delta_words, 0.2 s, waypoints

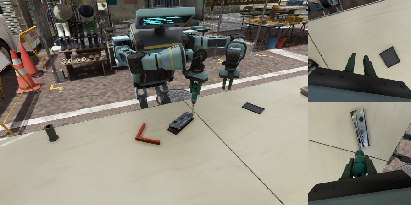R 211 459 851, 0 100 -1, -74 0 67, 31. L 452 521 1011, 0 100 -1, 99 0 -12, 24. Base. Camera 1413, -2 52 85, 100 3 0

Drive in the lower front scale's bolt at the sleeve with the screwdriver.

R left 3 down 1 away 3 tipaway 0 close 30 L right 0 tipaway 0 close 1 B500500500
